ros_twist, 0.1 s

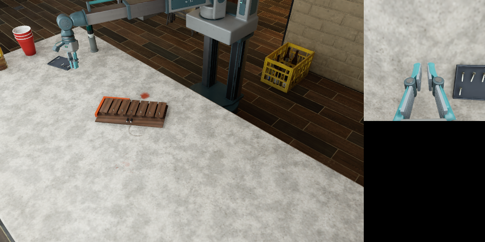R 872 -260 57, 12 14 -98, 34 -93 -9, 10. Base. Camera 1465 1122 936, -52 -51 -68, -70 72 0

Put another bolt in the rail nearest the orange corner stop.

twist: {linear: {x: 0.027, y: -0.228, z: -0.025}, angular: {x: -0.34, y: 0.32, z: -0.14}}
gripper: {position: 0.010}
cmd_vel: {linear: {x: 0.000, y: 0.000}, angular: {z: 0.00}}
